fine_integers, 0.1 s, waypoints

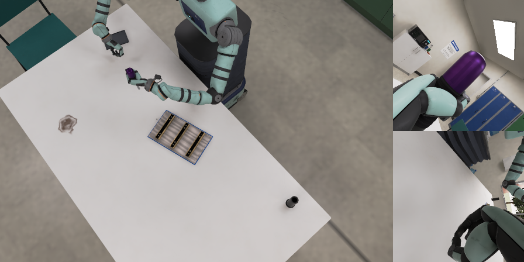R 504 -267 54, 36 22 -91, -50 86 1, 0, tips 15 33 90, 16 45 91, 6 36 58. L 564 53 403, -20 -96 20, -98 19 -3, 0, tips 30 -53 87, 16 -28 65, 5 -26 63. Base. Camera 829 980 1909, -19 -29 -94, -76 64 -5
50416,-26712,5397,-7089,26286,1694,0,1458,3340,9022,1581,4457,9118,577,3620,5838,56404,5336,40340,9113,-11570,11614,0,3015,-5283,8686,1624,-2808,6515,464,-2584,6310,0,0,0

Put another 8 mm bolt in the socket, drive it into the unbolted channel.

52002,-21539,6995,-7732,24837,2581,0,1464,3496,8919,1578,4286,9031,574,3676,5789,57013,5183,40518,9122,-11664,11548,0,2809,-6361,7924,1757,-3611,4116,483,-3886,4707,0,-88,-1
